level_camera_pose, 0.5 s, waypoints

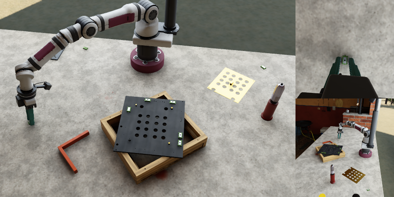R -484 948 758, -16 98 -12, -55 1 84, 22. Camera 966, 0 73 68, 100 0 0
R379737440484598488445501584022

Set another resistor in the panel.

R379738440
